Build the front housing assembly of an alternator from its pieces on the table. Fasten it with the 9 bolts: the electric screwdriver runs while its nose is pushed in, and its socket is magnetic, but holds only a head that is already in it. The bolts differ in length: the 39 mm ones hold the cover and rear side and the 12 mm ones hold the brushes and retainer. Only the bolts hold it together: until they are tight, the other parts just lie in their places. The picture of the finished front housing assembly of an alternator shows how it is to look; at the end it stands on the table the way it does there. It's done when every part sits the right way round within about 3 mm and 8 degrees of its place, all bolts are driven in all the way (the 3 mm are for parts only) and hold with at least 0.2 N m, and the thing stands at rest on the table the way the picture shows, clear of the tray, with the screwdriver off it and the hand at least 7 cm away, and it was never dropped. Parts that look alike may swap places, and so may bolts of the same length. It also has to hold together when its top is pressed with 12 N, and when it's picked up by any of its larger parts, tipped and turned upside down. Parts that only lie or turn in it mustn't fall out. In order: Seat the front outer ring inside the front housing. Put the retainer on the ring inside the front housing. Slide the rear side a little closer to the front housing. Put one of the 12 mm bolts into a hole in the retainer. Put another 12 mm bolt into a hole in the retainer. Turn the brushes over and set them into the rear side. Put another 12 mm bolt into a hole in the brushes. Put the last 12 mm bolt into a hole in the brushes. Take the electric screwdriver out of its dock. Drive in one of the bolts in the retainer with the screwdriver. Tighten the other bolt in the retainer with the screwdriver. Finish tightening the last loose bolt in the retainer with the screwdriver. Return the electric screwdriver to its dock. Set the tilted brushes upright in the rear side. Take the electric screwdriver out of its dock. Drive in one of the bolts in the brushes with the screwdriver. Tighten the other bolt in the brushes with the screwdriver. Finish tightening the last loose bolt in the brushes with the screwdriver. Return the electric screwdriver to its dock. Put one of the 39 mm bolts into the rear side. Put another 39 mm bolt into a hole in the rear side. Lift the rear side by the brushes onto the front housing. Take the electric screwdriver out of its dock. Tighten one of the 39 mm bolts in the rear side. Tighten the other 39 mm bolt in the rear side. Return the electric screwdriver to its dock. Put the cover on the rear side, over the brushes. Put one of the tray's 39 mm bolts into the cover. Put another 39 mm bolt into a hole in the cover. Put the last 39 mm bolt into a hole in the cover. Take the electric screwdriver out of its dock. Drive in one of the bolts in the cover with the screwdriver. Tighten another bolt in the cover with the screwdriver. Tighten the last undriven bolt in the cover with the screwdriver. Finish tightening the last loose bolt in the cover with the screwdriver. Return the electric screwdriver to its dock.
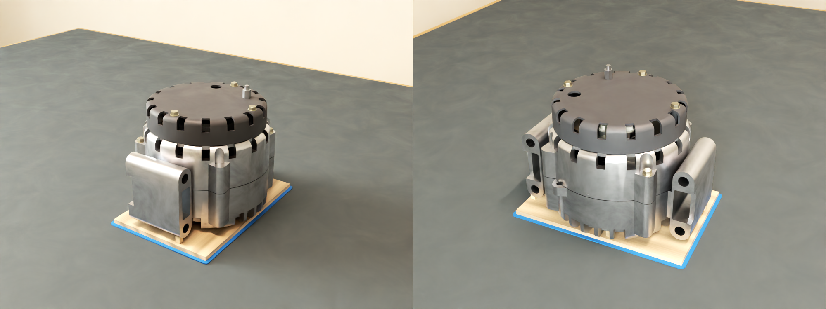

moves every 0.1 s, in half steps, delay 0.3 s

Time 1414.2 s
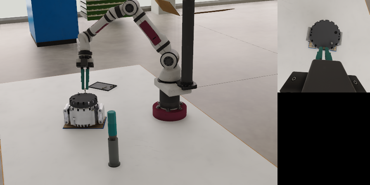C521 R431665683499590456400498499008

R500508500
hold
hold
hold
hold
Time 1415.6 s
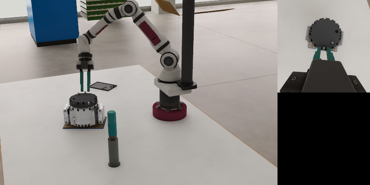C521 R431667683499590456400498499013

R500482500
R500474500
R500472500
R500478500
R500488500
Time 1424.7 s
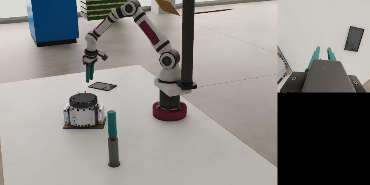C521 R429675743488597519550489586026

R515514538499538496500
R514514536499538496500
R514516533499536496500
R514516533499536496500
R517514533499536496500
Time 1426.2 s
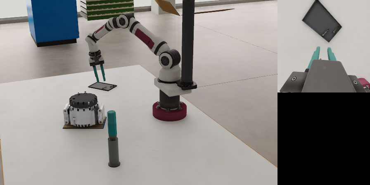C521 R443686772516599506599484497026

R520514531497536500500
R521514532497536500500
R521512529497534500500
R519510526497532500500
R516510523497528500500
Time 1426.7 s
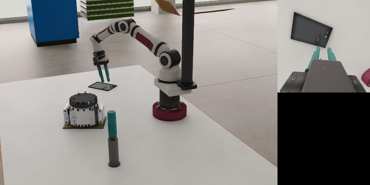C521 R448690779517598496593482467026

R513508518497522500500
R508504512499514501500
R503502506
hold
R500500500
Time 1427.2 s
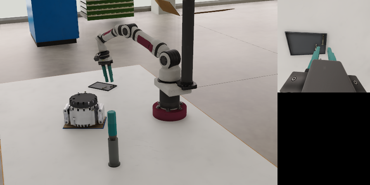C521 R452692785516598489582481447026

hold
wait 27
R500504500500500500487
R501518499
R501530499500498500500
R501530499
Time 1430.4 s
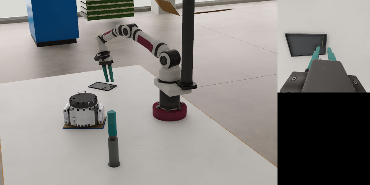C521 R452692785515598489582481446026

R500526497
R500522500
R500518500
R500510500
R500504500
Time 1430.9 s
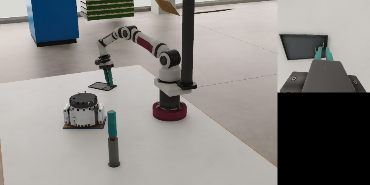C521 R453699784516598489583481447013

hold
R500502500500500500487
hold
hold
hold
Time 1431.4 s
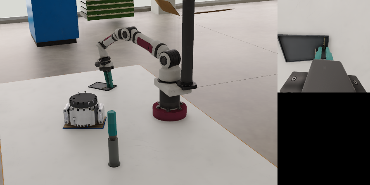C521 R452700785515598490583482447009

hold
R500494500
R500480500
R500472500
R500472500
R500480500
hold
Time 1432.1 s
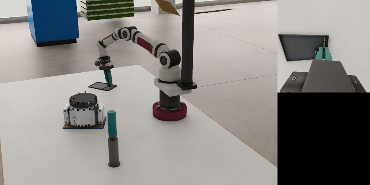C521 R452698785515598490583482447008

hold
hold
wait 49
R491494490497498503500
R474488472491496505500
R458480454484496509500
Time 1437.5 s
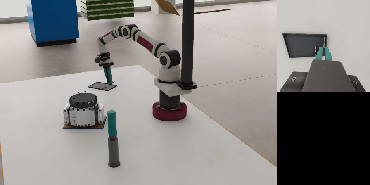C521 R452695785515598490583481447008

R446472438477494513500
R441468426471492516500
R439466418469490517500
R440464414469490517500
R445462412467492517500
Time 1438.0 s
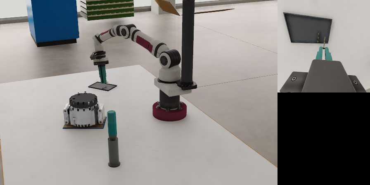C521 R439688769506596472588482456008

R449460408467492517500
R454456404467490517500
R458456400465490515500
R462460399467492514500
R467460398465492513500
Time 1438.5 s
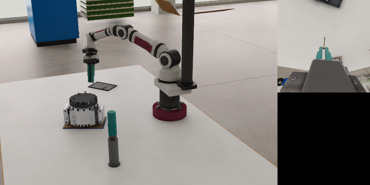C521 R425676745496584446594485469008

R471458400464490514500
R476458400464490514500
R484458399464490511500
R486458399464490511500
R486456399464490511500
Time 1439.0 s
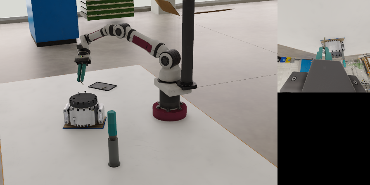C521 R417666720492566425597489480008

R491460400466490510500
R495464402464492508500
R498470402464492508500
R502478401464490508500
R507486407466490507500
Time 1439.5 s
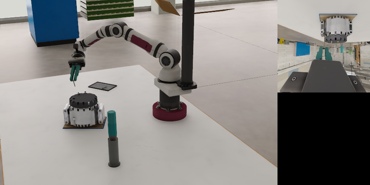C521 R413655693495538408600495492008

R511492420469492507500
R510504442476494503500
R507520469487496501500
R503520486
R503510494499500501500
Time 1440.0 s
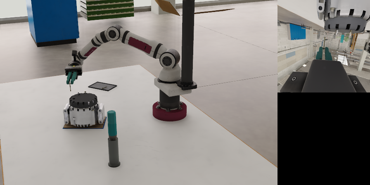C521 R415652670500511401600500501008

R501502499
hold
hold
hold
hold
hold
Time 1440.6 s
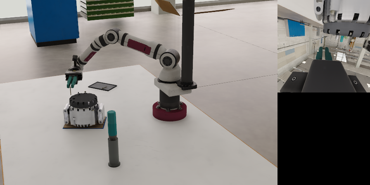C521 R415655669501508400600501501008

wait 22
R500502500
R500506500
R500510497
R500512497501500499500
R500512497
R501508499
R500504500
R500504500
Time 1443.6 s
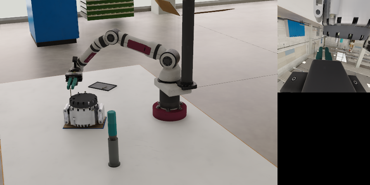C521 R415657668501509400600500501008

R500506500
R500504500
R500504500
hold
R500504500
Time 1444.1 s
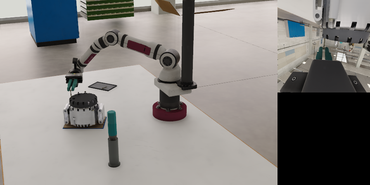C521 R415659668501509400600500501008

R501506499
R500508497
R500510500
R500510500
R500510500
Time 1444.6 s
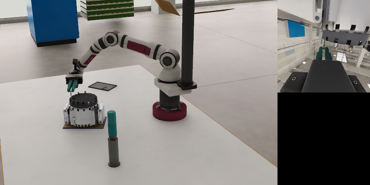C521 R416660668501509400600500501008

R500512500
R501510501
R501508501
R500510500
R499510501
